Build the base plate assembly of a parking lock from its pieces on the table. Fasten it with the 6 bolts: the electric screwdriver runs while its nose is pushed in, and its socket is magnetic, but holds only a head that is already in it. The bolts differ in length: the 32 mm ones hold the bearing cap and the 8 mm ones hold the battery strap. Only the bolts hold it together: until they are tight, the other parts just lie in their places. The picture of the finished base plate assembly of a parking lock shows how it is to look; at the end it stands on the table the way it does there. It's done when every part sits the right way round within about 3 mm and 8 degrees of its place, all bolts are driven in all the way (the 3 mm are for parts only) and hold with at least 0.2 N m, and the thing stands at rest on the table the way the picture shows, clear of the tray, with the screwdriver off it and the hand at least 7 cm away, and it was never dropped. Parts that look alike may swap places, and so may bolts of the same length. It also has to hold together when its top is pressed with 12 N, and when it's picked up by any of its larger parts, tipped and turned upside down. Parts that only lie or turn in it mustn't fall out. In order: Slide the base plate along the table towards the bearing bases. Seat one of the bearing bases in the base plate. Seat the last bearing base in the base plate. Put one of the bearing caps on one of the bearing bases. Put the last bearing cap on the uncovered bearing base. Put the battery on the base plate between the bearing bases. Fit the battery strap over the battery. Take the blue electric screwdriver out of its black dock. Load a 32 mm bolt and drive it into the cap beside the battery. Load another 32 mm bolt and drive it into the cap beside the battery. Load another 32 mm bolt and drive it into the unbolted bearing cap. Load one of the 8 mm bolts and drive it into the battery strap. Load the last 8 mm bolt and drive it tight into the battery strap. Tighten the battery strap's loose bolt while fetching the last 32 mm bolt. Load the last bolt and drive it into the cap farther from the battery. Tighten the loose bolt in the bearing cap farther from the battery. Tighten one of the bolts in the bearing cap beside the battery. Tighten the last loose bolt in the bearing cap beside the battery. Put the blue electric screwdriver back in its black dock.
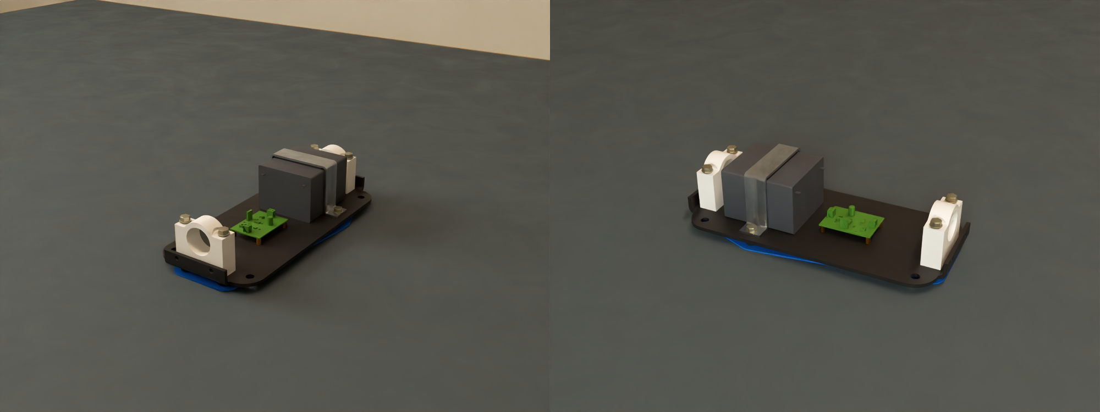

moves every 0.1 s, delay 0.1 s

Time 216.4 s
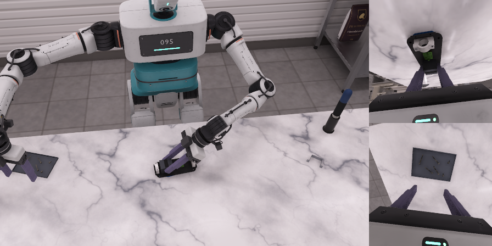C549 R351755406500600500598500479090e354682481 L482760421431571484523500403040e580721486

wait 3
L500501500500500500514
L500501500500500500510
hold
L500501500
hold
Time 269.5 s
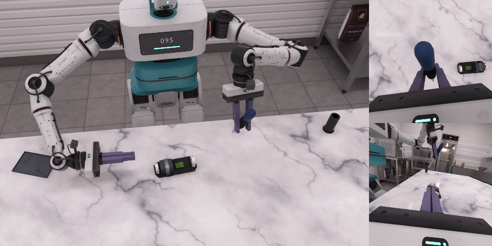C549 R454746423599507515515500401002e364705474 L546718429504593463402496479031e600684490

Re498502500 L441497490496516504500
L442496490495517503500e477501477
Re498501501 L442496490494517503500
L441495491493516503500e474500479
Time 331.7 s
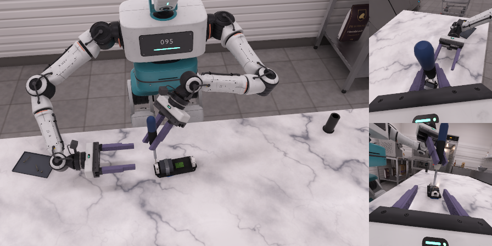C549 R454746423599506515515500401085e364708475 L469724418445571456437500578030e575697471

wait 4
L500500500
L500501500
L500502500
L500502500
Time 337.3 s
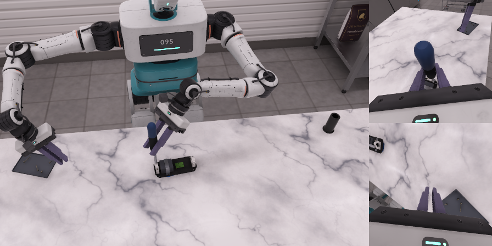C549 R381753421528596504409528471011e348682492 L469732418445571456437500578030e575700473

R456505499502524522500 L500497501
R465507500500520518500 L499498500
R475509499499514513500 L499499500
R486508499500508507500
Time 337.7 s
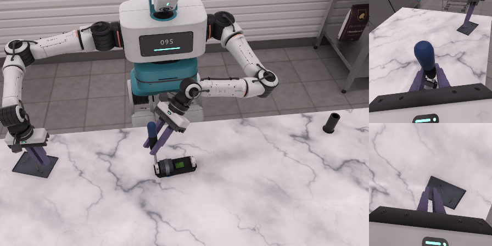C549 R365756421502600500400502501011e347682494 L469732419445571456437500578030e575700473

R495506500500503503500
R499504500
hold
hold
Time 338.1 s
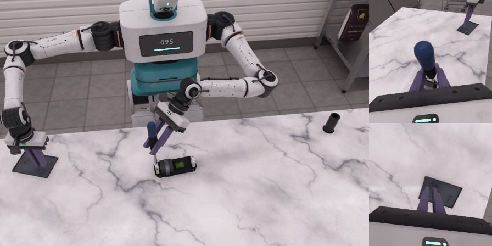C549 R364757421499600500400499504011e348682494 L469732419445571456437500578030e575700473

hold
hold
hold
hold
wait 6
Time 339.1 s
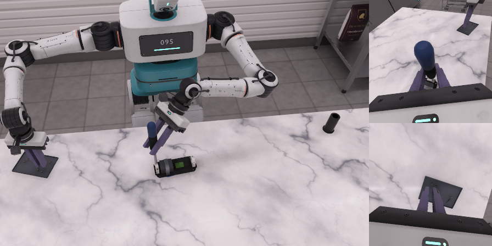C549 R364757421500600500400500503011e348682494 L469732418445571456437500578030e575700473

hold
hold
hold
hold
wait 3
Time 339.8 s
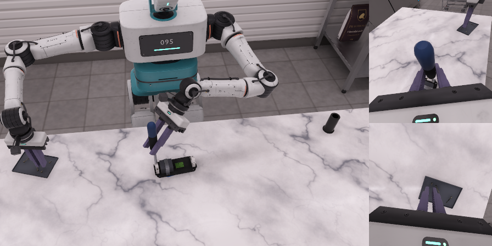C549 R364757421500600500400500503011e348682494 L469732418445571456437500578030e575700473

hold
hold
hold
hold
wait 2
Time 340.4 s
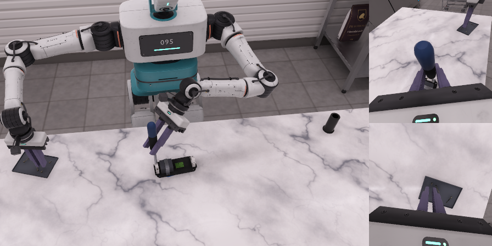C549 R364757421500600500400500503011e348682494 L469732418445571456437500578030e575700473

hold
hold
hold
hold
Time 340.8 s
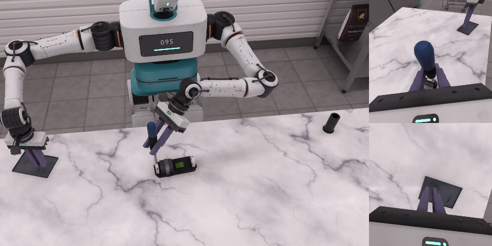C549 R364757421500600500400500503011e348682494 L469732418445571456437500578030e575700473

hold
hold
hold
hold
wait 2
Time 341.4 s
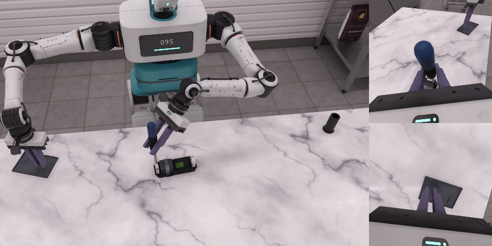C549 R364757421500600500400500503011e348682494 L469732418445571456437500578030e575700473

hold
hold
L500501500
L499504500
L499506500
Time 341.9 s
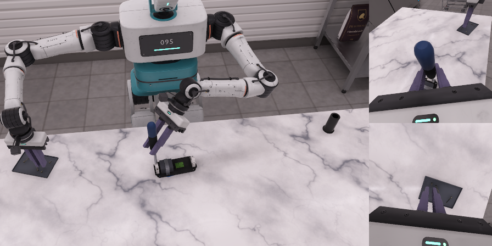C549 R364757421500600500400500503011e348682494 L469732418445571456437500578030e575700473

hold
hold
hold
R500500500
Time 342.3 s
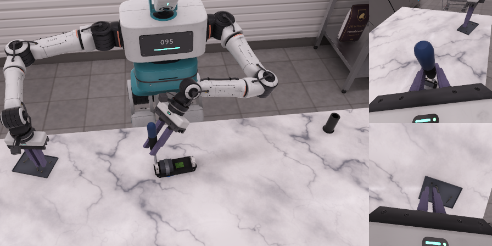C549 R364757421500600500400500503011e348682494 L469732418445571456437500578030e575700473

hold
hold
hold
hold
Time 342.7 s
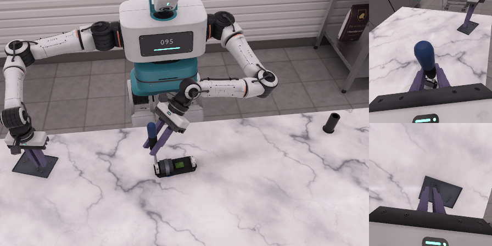C549 R364757421500600500400500503011e348682494 L469732418445571456437500578030e575700472

hold
L499502500
L499488502
L499471504
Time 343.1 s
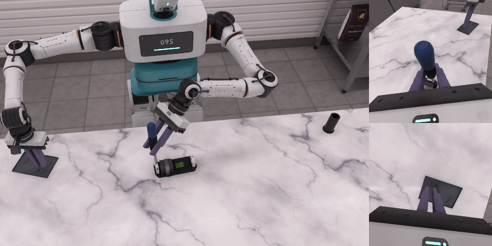C549 R364757421500600500400500503011e348682494 L469732418445571456437500578030e575700472

L500471503
hold
hold
L500500500
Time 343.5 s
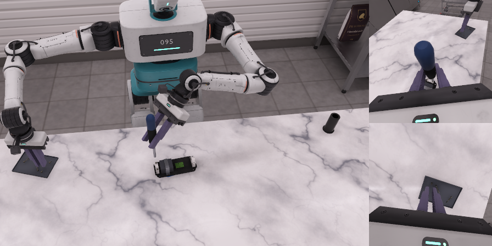C549 R364757421500600500400500503011e348682494 L469724419445571456437500578030e574696471

hold
hold
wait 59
R499500500500498500500
R498500500500494500500
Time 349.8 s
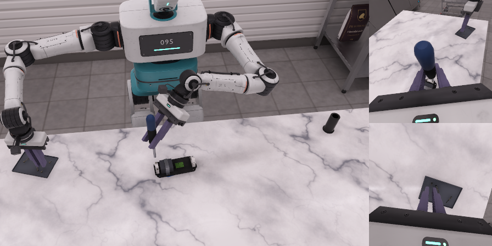C549 R364757421500600500400500503011e348682494 L469724419445571456437500578030e575696471

R494500501500487500500
R489500501500478500500
R487500502500473500500
R487500503500472499500
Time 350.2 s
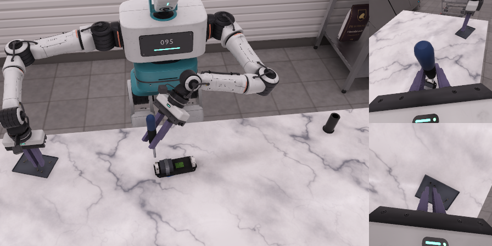C549 R361757421500600500401500483011e347682494 L469724419445571456437500578030e575696471

R490499503500477499500
R494499501500485500500
R497500501500492500500
hold
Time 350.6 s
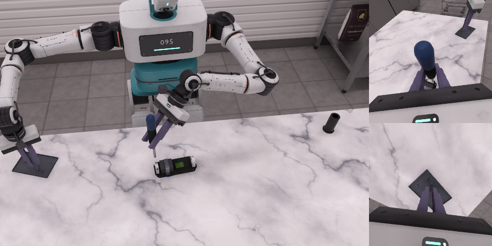C549 R357757422500600500413500451011e347682496 L469724419445571456437500578030e575696471

R500500500
hold
hold
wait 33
R500502500
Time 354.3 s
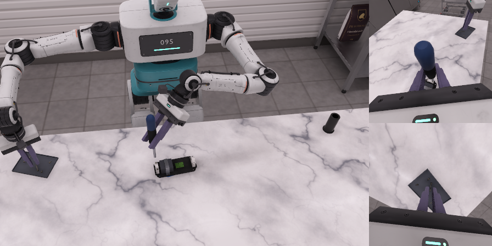C549 R356757422500600500414500449011e347682496 L469724419445571456437500578030e575696471

R501504499
R501509498
R501512498
R501512499
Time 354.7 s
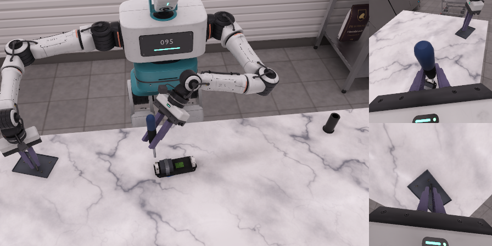C549 R357760421500600500414500449011e347683495 L469724419445571456437500578030e575696471

R501511499
R501508499
hold
R500501500
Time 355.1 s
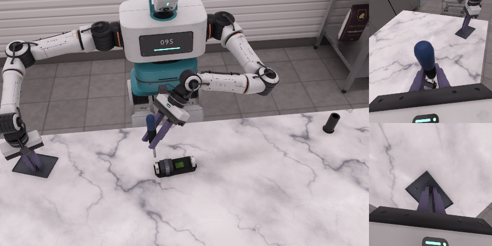C549 R357764421500600500414500449011e347684494 L469724419445571456437500578030e575696471

hold
hold
hold
hold
hold
R500501501
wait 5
R499501501500500500488
hold
hold
hold
